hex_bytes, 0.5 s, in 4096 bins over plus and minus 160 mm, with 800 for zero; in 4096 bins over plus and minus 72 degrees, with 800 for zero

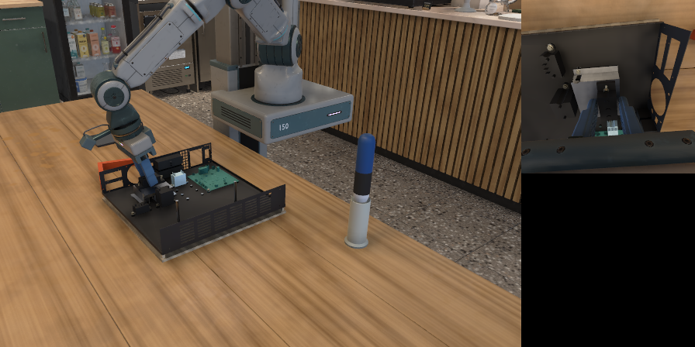R -260 481 980, 21 96 17, -61 0 79, 29. Base. Camera 1304, 0 43 90, 100 0 0

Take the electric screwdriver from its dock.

74F7C465E7FF8137F2B60800800800
